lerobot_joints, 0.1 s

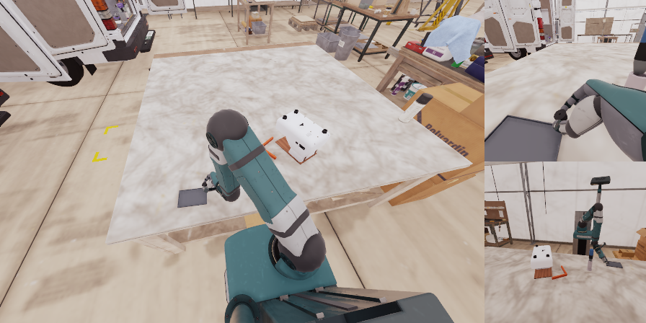R joints -32 48 135 -57 55, 451 285 42, 12 66 -74, 99 -16 2, 11, tips 16 28 124, 16 65 125, 7 44 66. Torso joints 618. Base. Camera 13 161 800, 59 -10 -80, -17 -99 0
{"j1.pos": -31.7, "j2.pos": 48.1, "j3.pos": 134.8, "j4.pos": -57.4, "j5.pos": 55.4, "grip.pos": 12, "thumb_x.pos": 15.5, "thumb_y.pos": 28.3, "thumb_z.pos": 124.0, "index_x.pos": 15.6, "index_y.pos": 64.6, "index_z.pos": 125.3, "middle_x.pos": 6.8, "middle_y.pos": 44.2, "middle_z.pos": 66.1, "t1.pos": 617.5, "forward.pos": 0.0, "left.pos": 0.0, "turn_left.pos": 0.0}

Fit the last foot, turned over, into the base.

{"j1.pos": -31.7, "j2.pos": 43.3, "j3.pos": 132.6, "j4.pos": -44.1, "j5.pos": 43.4, "grip.pos": 0, "thumb_x.pos": 15.4, "thumb_y.pos": 32.9, "thumb_z.pos": 123.1, "index_x.pos": 16.1, "index_y.pos": 59.9, "index_z.pos": 124.3, "middle_x.pos": 6.7, "middle_y.pos": 44.1, "middle_z.pos": 66.8, "t1.pos": 617.5, "forward.pos": 0.0, "left.pos": 0.0, "turn_left.pos": 0.0}
